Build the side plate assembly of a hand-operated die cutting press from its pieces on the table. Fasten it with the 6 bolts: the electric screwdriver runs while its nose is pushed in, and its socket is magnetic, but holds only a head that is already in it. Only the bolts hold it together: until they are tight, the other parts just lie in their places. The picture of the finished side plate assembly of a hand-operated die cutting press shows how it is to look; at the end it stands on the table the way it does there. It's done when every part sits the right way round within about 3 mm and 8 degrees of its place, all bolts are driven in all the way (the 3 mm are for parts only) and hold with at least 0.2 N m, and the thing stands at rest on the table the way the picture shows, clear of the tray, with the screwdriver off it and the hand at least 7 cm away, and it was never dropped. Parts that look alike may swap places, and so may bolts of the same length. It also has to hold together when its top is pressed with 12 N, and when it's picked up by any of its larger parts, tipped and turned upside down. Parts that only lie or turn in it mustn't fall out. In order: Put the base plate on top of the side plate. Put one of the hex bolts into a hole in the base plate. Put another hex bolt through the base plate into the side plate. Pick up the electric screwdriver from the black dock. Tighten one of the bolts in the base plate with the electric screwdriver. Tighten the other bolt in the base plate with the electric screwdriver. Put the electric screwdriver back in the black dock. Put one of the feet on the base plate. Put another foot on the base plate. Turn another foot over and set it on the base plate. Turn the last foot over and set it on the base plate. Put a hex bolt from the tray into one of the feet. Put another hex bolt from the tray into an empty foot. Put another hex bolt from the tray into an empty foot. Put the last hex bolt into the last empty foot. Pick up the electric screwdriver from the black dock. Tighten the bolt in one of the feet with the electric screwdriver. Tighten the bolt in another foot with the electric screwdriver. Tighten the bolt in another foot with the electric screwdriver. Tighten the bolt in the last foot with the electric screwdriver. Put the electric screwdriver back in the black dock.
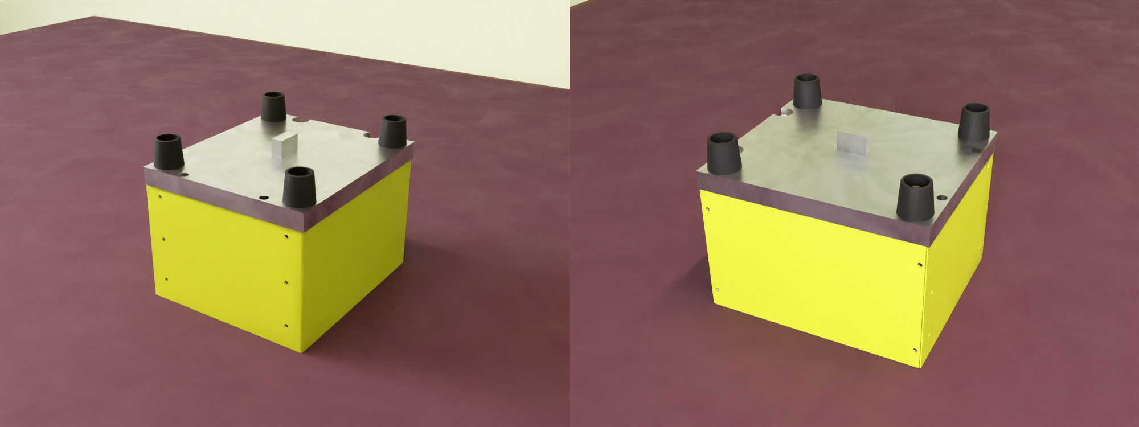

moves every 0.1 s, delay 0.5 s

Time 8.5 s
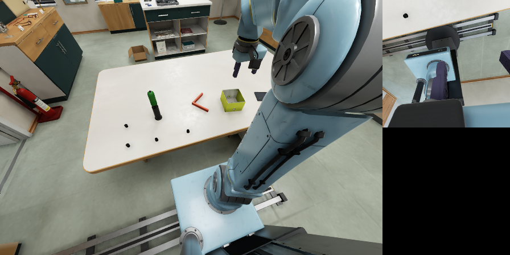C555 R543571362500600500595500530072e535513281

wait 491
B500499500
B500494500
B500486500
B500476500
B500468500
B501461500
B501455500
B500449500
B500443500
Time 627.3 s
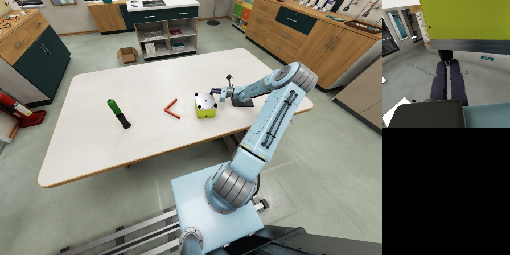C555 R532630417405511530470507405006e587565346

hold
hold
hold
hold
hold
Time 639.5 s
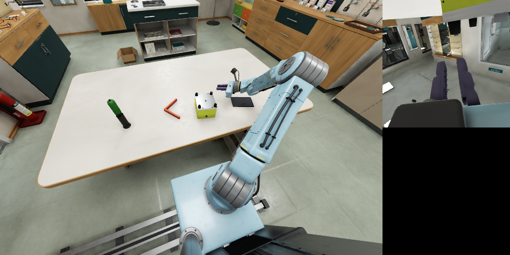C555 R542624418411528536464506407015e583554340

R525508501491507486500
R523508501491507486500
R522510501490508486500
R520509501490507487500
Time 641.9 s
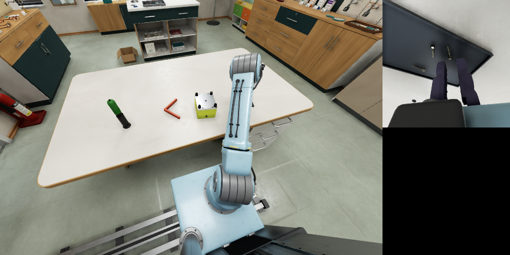C555 R587657420498600502422500437015e549563361

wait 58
R500501500
R500503499500499500500
R500505499
R500505500
R500505500
R500504500
R500503500
hold
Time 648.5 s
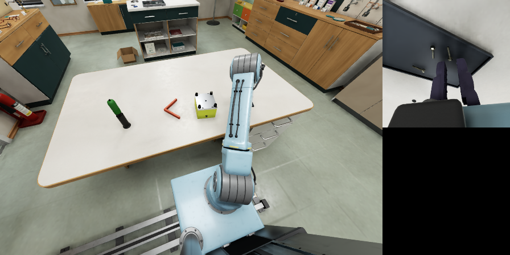C555 R587658419498600502423500436015e549563361

R500501500
R499501499
R498500498500500500485
hold
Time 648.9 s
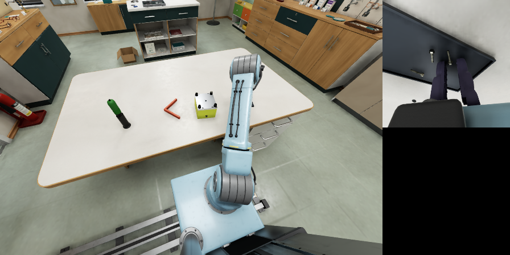C555 R587660419498600502423500436015e550564362

hold
hold
hold
hold
hold
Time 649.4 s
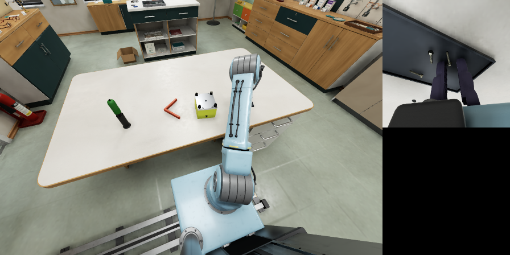C555 R587660419498600502423500436013e549564362

hold
hold
hold
hold
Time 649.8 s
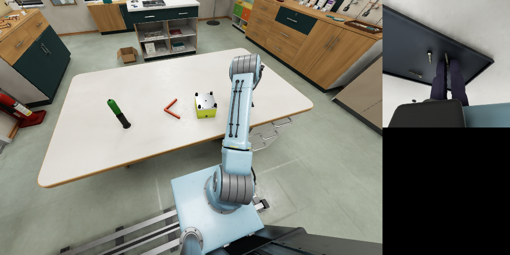C555 R587660419498600502423500436006e549564361

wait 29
R500499500
R499492500
R498484499501499501500
R494474497506498504500
R490467494510496508500
R487468492512495510500
R485475492513495511500
R483478491514495512500
R482479490514494513500
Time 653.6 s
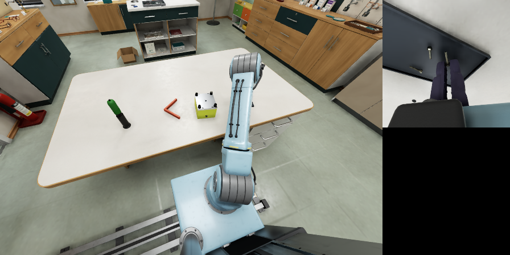C555 R586656419498600503423500436006e549562360

R480481489513494513500
R479483488513494513500
R478484488513494513500
R478486488512494514500
